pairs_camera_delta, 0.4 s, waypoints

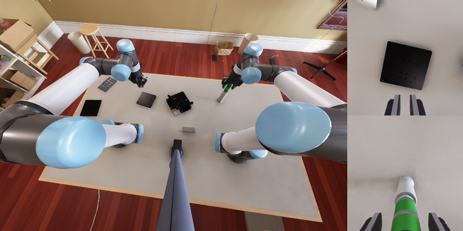R 391 -206 822, 0 41 91, 99 11 -5, 58. L -231 -214 805, 0 42 91, 99 11 -5, 12. Camera 842, 0 -42 -91

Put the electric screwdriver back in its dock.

R: position x=+1 y=-2 z=-4 rotation rx=+0.1 ry=-0.1 rz=+0.1 grip=+1 | L: position x=+0 y=+0 z=+0
